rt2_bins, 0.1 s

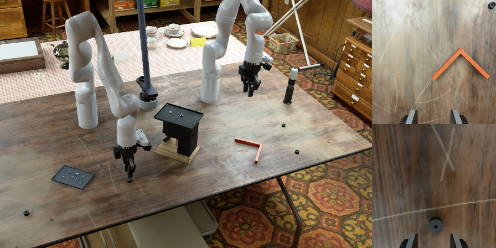R 515 -272 64, 0 1 -100, 100 -3 0, 34. L 439 304 282, 0 0 -100, 100 0 0, 35. Camera 1738 -633 1211, -73 36 -58, 41 91 5

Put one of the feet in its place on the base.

0 128 128 123 128 128 128 152 128 128 128 128 128 128 152
